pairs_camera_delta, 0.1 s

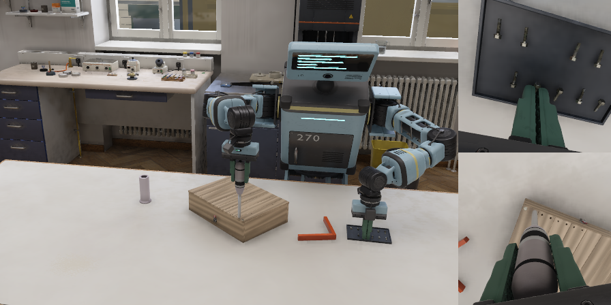R 35 83 1569, -1 93 37, -97 -10 23, 33. L 472 285 1659, -2 95 31, 99 6 -14, 2. Base. Camera 1643, 1 -93 -37

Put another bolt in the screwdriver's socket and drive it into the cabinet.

R: position x=+0 y=+4 z=+1 rotation rx=+0.2 ry=+0.0 rz=-0.1 grip=-33 | L: position x=+0 y=+1 z=+0 rotation rx=+0.0 ry=+0.0 rz=-0.1 grip=-2
